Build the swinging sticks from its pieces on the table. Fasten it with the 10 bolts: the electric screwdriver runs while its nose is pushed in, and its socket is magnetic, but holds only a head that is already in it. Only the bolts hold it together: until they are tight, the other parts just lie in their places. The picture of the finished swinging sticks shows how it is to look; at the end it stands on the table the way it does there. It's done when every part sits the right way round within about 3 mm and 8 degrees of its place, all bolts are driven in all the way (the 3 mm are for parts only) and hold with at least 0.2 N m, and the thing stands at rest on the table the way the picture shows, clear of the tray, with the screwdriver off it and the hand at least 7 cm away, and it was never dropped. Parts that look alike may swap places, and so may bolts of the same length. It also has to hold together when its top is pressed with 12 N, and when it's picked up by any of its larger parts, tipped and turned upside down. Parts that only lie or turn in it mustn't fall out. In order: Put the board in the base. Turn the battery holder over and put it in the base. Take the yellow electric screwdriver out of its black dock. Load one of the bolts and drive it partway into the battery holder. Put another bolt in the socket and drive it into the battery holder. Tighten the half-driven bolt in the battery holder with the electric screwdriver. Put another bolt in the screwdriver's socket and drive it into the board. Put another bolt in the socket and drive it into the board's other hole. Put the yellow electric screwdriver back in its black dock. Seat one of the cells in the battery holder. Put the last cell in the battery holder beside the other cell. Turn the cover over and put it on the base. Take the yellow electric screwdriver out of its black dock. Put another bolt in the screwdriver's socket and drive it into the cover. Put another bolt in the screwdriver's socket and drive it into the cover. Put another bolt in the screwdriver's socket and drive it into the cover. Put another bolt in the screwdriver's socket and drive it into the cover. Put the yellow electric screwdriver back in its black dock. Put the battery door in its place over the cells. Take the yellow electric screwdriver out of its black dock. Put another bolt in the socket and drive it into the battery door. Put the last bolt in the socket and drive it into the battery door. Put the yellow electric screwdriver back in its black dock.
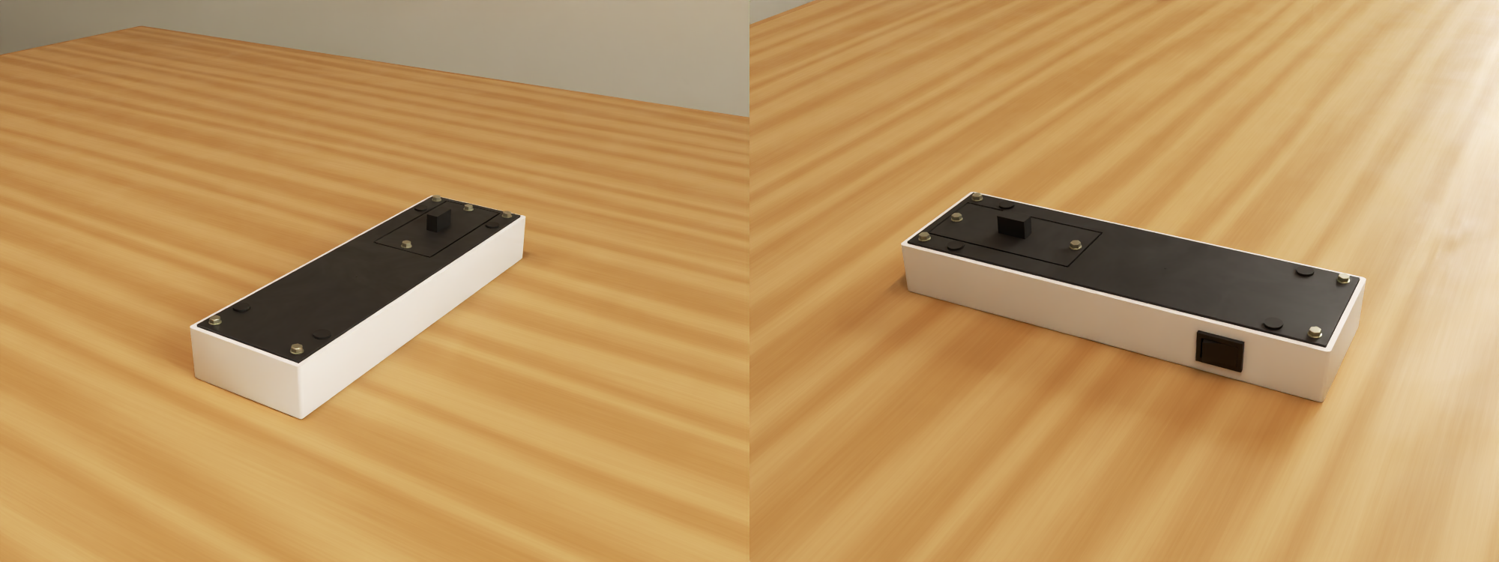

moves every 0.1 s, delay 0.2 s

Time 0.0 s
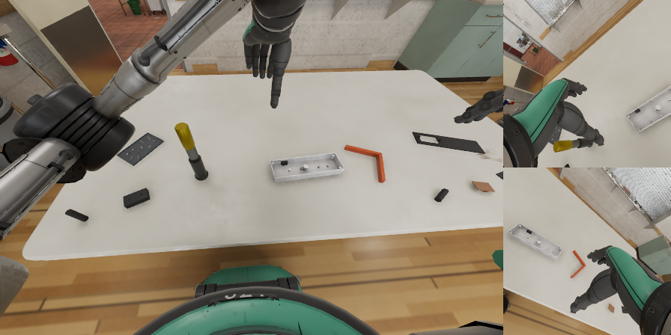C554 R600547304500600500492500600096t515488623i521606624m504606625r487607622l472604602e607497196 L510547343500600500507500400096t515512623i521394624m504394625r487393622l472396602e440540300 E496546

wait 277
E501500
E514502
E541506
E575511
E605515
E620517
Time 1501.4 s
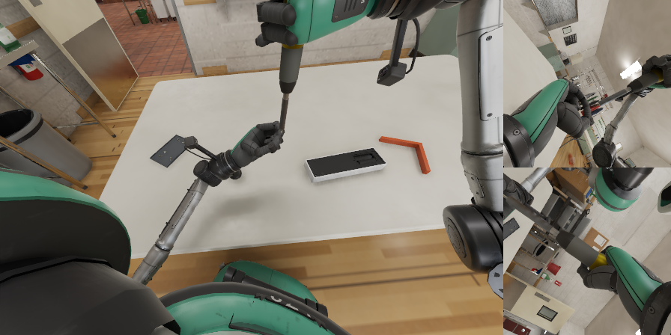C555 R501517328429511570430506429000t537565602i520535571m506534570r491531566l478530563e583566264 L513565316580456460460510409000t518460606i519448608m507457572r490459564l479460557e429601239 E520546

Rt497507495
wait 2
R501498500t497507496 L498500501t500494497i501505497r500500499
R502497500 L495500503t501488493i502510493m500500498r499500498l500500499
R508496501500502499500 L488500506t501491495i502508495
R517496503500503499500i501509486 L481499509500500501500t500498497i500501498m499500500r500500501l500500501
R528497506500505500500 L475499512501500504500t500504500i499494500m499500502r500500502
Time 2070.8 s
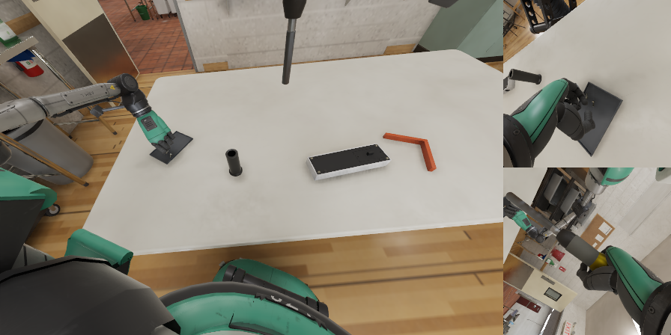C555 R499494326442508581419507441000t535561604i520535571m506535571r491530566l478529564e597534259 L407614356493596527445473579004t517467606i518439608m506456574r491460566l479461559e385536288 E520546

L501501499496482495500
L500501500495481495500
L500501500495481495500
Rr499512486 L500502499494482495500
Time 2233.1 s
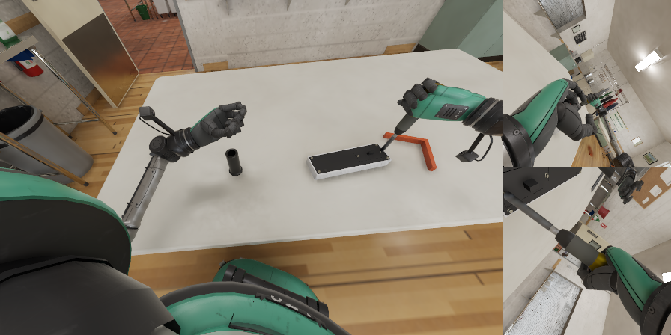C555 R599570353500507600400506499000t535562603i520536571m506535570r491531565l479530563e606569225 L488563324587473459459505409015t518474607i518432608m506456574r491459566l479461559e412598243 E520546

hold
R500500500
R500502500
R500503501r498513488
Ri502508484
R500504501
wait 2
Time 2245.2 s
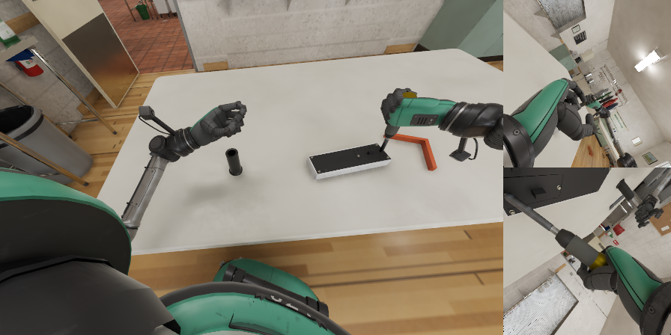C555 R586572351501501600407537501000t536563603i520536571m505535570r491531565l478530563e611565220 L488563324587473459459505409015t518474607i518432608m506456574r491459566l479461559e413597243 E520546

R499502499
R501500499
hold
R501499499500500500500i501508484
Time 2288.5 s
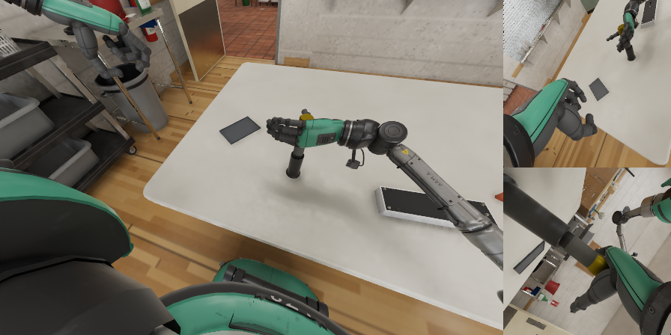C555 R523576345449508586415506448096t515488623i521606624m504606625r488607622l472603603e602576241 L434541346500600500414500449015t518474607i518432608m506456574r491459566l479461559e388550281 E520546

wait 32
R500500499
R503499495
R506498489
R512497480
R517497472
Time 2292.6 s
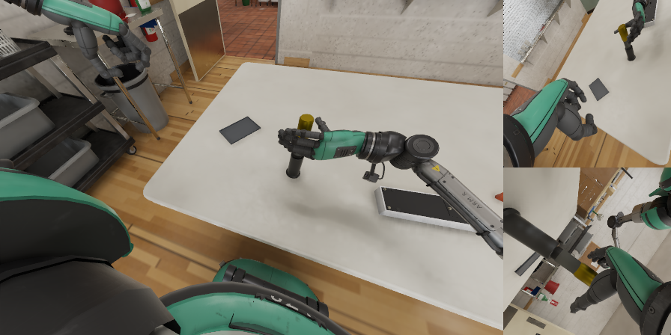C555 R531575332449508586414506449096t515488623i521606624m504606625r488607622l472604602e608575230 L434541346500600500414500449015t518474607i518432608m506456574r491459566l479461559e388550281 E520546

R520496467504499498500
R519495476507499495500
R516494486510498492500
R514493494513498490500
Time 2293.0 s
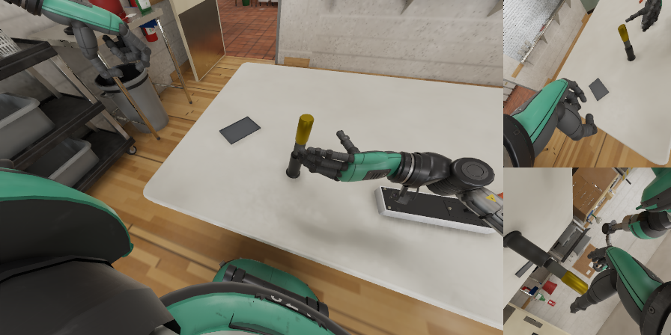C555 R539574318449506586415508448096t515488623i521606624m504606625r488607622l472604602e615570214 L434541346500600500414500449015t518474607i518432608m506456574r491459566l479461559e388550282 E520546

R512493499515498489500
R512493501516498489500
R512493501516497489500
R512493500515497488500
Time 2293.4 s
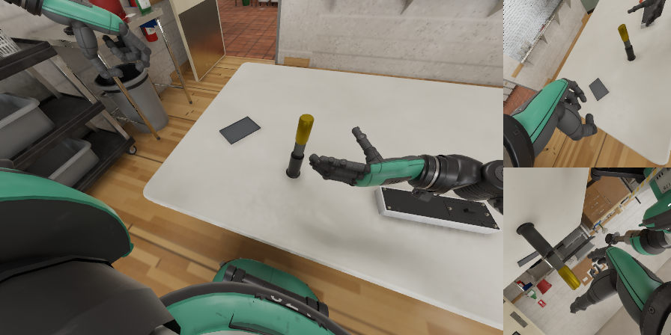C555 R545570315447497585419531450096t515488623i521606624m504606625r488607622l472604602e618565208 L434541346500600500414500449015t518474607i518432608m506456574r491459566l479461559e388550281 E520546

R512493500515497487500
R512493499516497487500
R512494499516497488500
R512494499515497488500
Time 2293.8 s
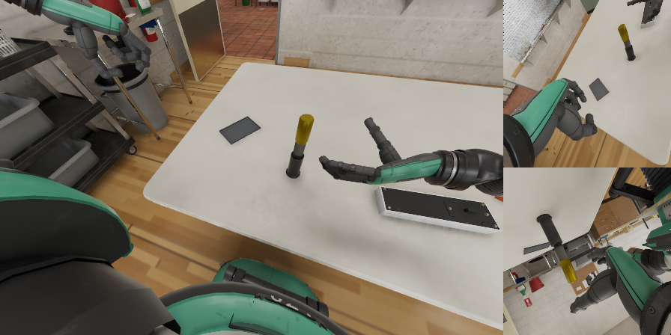C555 R549568315443489581427551455096t515488623i521606624m504606625r488607622l472604602e619563207 L434541346500600500414500449015t518474607i518432608m506456574r491459566l479461559e388550281 E520546

R512494499514496487500
R512494498514496487500
R512494498514496487500
R512494498514496487500
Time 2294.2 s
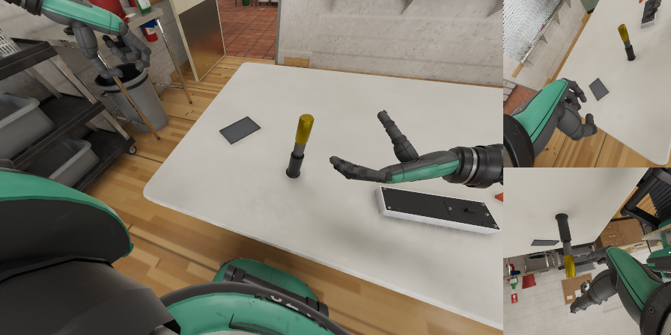C555 R555565314435483574442574466096t515488623i521606624m504606625r488607622l472604602e620561206 L434541346500600500414500449015t518474607i518432608m506456574r491459566l479461559e388550281 E520546

R512494498514496486500
R512495498514496486500
R512495497513495486500
R512495496513495486500
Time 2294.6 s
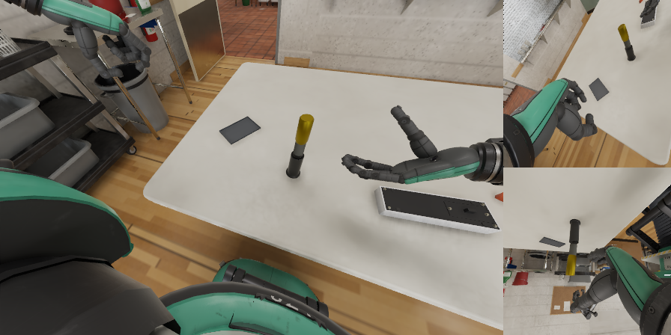C555 R559563313429481567456587478096t515488623i521606624m504606625r488607622l472604602e621557204 L434541346500600500414500449015t518474607i518432608m506456574r491459566l479461559e388550281 E520546

R512494496513495485500
R512494496513495485500
R513495496512495485500
R513496496511494486500
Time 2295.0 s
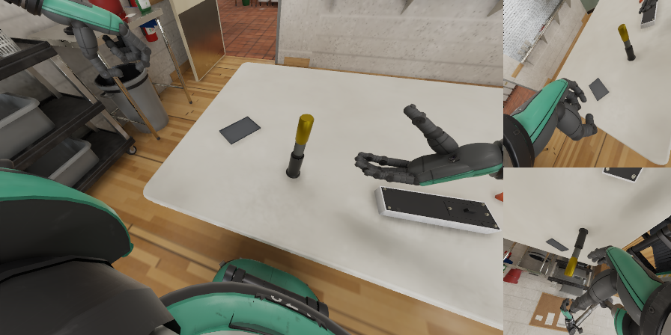C555 R564561311420485558479598495096t515488623i521606624m504606625r488607622l472604602e623554202 L434541346500600500414500449015t518474607i518432608m506456574r491459566l479461559e388550281 E520546

R513496496511494485500
R513495496511494485500
R513495495511494484500
R513495495511494484500
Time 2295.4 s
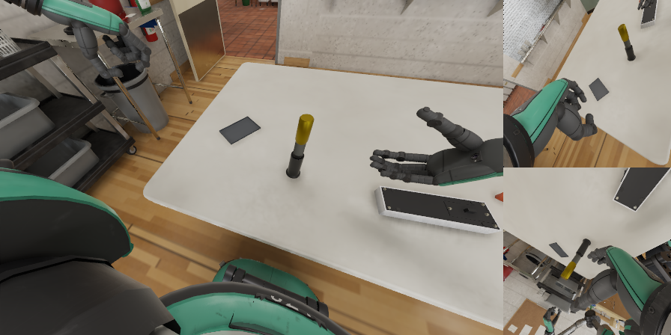C555 R568559310414492550496600508096t515488623i521606624m504606625r488607622l472604602e624549200 L434541346500600500414500449015t518474607i518432608m506456574r491459566l479461559e388550281 E520546

R514495494510493484500
R514495494509493484500
R514494494509493484500
R514493494509493484500
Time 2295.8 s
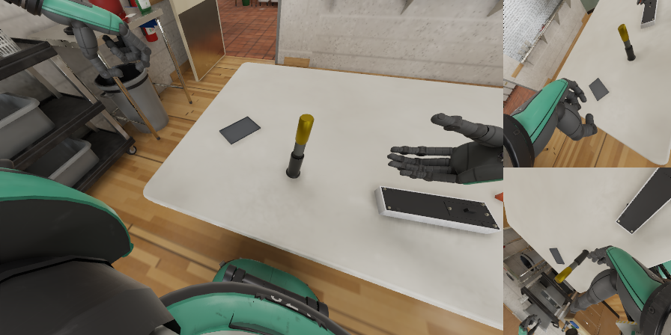C555 R575558307409507541519595526096t515488623i521606624m504606625r488607622l472604602e625543197 L434541346500600500414500449015t518474607i518432608m506456574r491459566l479461559e388550281 E520546

R515493494508493484500
R515493493508493483500
R515492493508493483500
R516492493507492483500
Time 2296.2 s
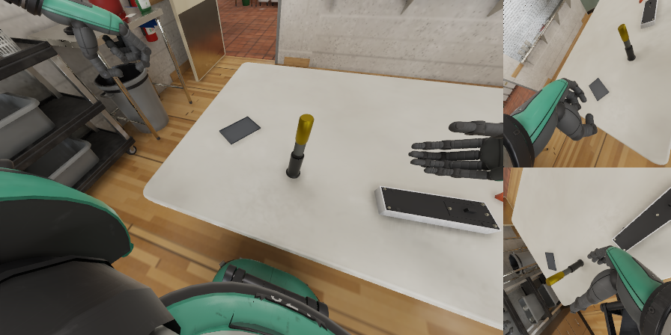C555 R581556304409523534536584540096t515488623i521606624m504606625r488607622l472604602e625538194 L434541346500600500414500449015t518474607i518432608m506456574r491459566l479461559e388550281 E520546

R516491493506492483500
R517491492506492483500
R517492492505492483500
R517492492505492483500
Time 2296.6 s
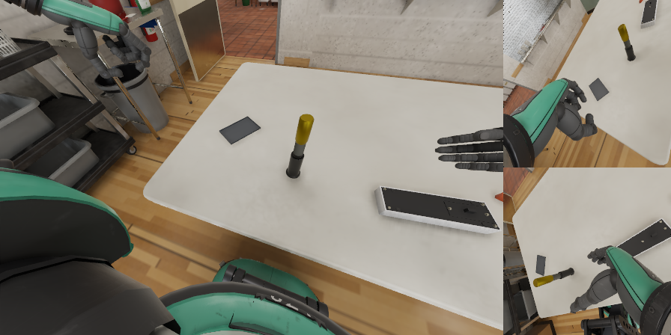C555 R587553301413542527550569552096t515488623i521606624m504606625r488607622l472604602e624541193 L434541346500600500414500449015t518474607i518432608m506456574r491459566l479461559e388550281 E520546

R517491492504492482500
R516491491504492482500
R517491491503492483500
R517492491503492483500
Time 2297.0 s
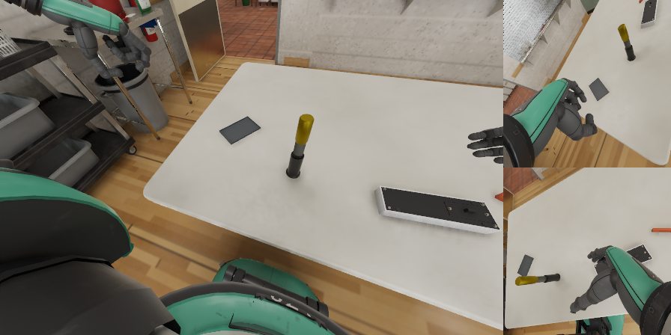C555 R595551298423560521558552562096t515488623i521606624m504606625r488607622l472604602e624542193 L434541346500600500414500449015t518474607i518432608m506456574r491459566l479461559e388550281 E520546

R519492490502492482500
R519492489501492482500
R519492489501492482500
R519492489500492482500
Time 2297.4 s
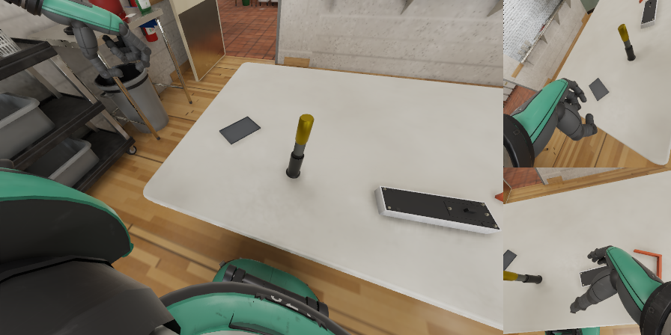C555 R603548294438577516561535571096t515488623i521606624m504606625r488607622l472604602e624543192 L434541346500600500414500449015t518474607i518432608m506456574r491459566l479461559e388550281 E520546

R519492489500492482500
R520492488499493482500
R520493487498493482500
R520493486498492482500
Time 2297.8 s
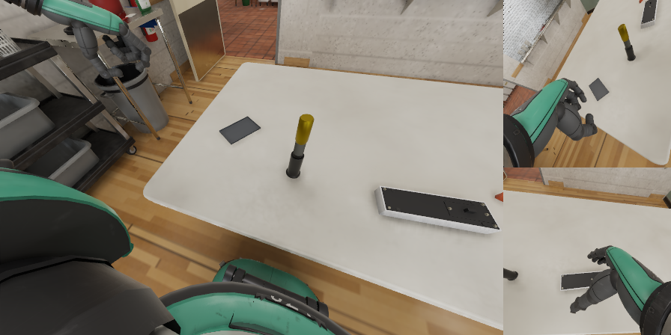C555 R610546290455588512560521577096t515488623i521606624m504606625r488607622l472604602e624543192 L434541346500600500414500449015t518474607i518432608m506456574r491459566l479461559e388550281 E520546

R520492485497492481500
R519493485497493482500
R518493486496494483500
R516495488496495486500
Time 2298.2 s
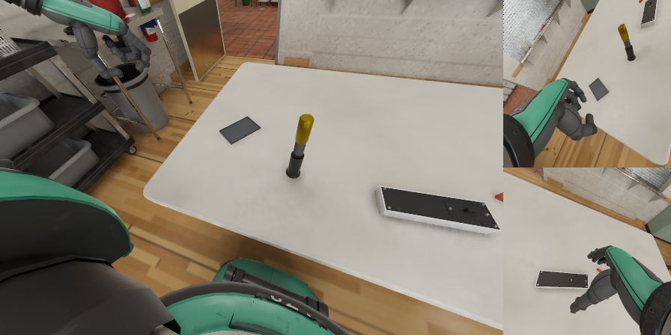C555 R620543283481598505554506584096t515488623i521606624m504606625r488607622l472604602e623544192 L434541346500600500414500449015t518474607i518432608m506456574r491459566l479461559e388550281 E520546

R511496491497496489500
R507498494498497493500
hold
R501499499
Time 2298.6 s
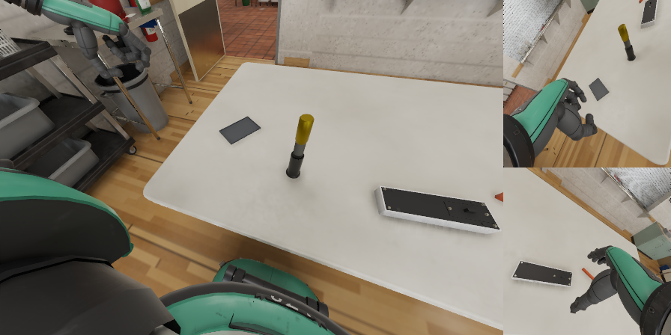C555 R627541279499600500549500587096t515488623i521606624m504606625r488607622l472604602e623545191 L434541346500600500414500449015t518474607i518432608m506456574r491459566l479461559e388550281 E520546

R500499500
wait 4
E497500
E481503
E452507
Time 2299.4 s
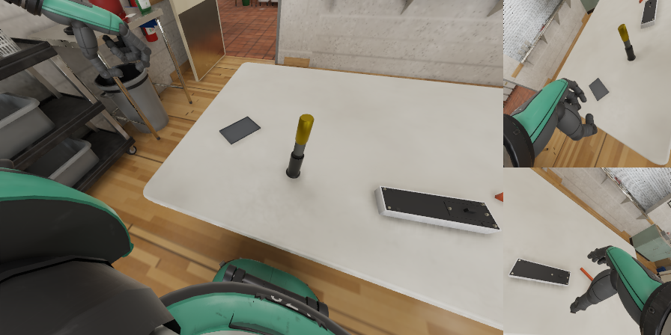C555 R627541278500600500549500587096t515488623i521606624m504606625r488607622l472604602e623545191 L434541346500600500414500449015t518474607i518432608m506456574r491459566l479461559e388550281 E520546

E416512
E384517
E363520
E357521
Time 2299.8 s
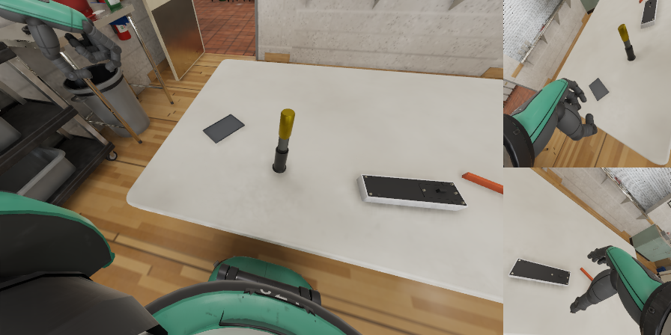C556 R620541287500600500541500591096t515488623i521606624m504606625r488607622l472604602e623546200 L421541337500600500419500441015t518474607i518432608m506456574r491459566l479461559e381551269 E512547

E367519
E391516
E427510
hold
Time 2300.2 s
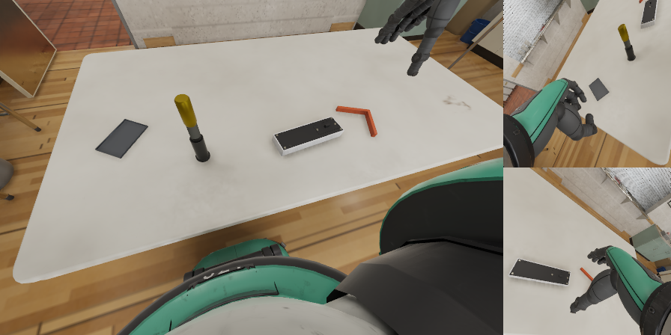C560 R570540346500600500487500599096t515488623i521606624m504606625r488607622l472604602e619544273 L375540286500600500461500408015t518474607i518432608m506456574r491459566l479461559e376549207 E480552

hold
hold
hold
hold
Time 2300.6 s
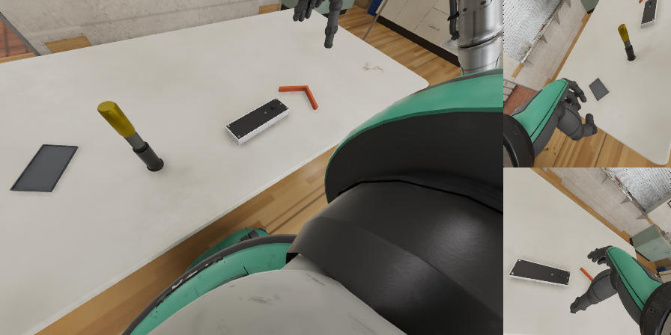C561 R539540362500600500459500591096t515488623i521606624m504606625r488607622l472604602e607544306 L370540247500600500490500400015t518474607i518432608m506456574r491459566l479461559e394549172 E465554

hold
hold
hold
hold
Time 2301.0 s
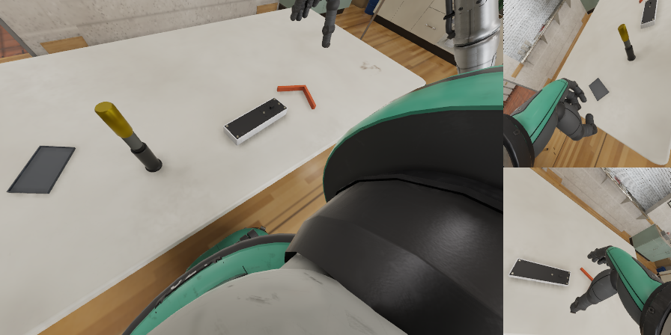C561 R538540362500600500458500591096t515488623i521606624m504606625r488607622l472604602e606544307 L369540246500600500491500400015t518474607i518432608m506456574r491459566l479461559e395549171 E465554

hold
hold
hold
hold
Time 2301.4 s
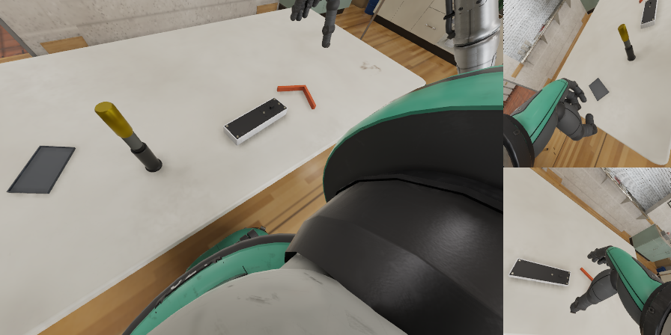C561 R538540362500600500458500591096t515488623i521606624m504606625r488607622l472604602e606544307 L369540246500600500491500400015t518474607i518432608m506456574r491459566l479461559e395549171 E465554

done
